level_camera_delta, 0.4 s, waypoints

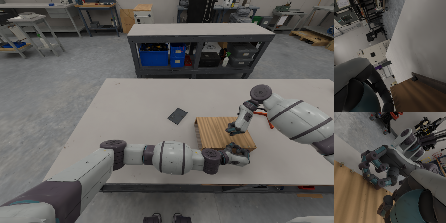R 350 579 339, -38 91 15, -41 -1 -91, 0, tips 47 78 127, 30 52 80, 7 50 80. L 407 609 256, 56 24 79, -81 -3 59, 0, tips 25 -50 133, 28 -66 135, 9 -55 85. Base. Head 0 50. Camera 709, 0 77 64, 100 0 0

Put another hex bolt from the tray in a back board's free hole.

Rt500501499i500500500m500500500 L500503500t500499500i500501499m500500499
